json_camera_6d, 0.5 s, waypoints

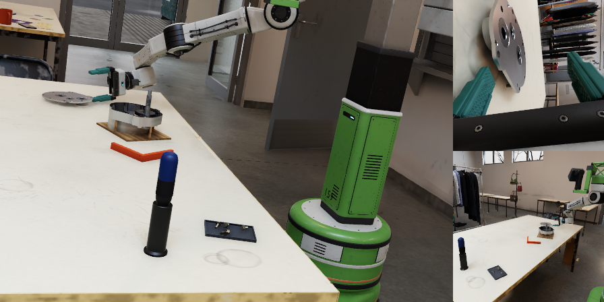R -498 -243 2362, -80 20 -56, 3 -93 -37, 94. Base. Camera 553, 17 -95 -27
{"arm": {"position": [-0.498, -0.243, 2.362], "rotation": [0.594, 0.317, -0.740, 0.029, -0.927, -0.374], "gripper": 0.094}, "base": [0.000, 0.000, 0.000]}

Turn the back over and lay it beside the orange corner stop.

{"arm": {"position": [-0.499, -0.236, 2.365], "rotation": [0.593, 0.317, -0.740, 0.029, -0.927, -0.374], "gripper": 0.094}, "base": [0.000, 0.000, 0.000]}
